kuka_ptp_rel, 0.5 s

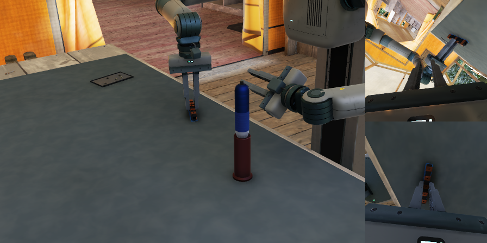R joints 89 14 -96 90 -92 84 11, 611 3 31, 0 -1 -100, 90 -43 1, 16. L joints 51 65 -67 103 -11 55 123, 527 191 153, 0 -100 1, 71 0 -71, 26. Torso joints 584. Base. Camera 1254 1118 573, -43 -80 -42, -86 50 -6

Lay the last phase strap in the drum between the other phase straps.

R: PTP_REL {A1 -0.36, A2 -0.06, A3 -0.19, A4 -0.28, A5 -0.30, A6 -0.27, A7 -0.18}
R: GRIP(13.5)
L: PTP_REL {A1 0.02, A2 -0.04, A3 -0.01, A4 -0.09, A5 0.00, A6 0.04, A7 0.03}
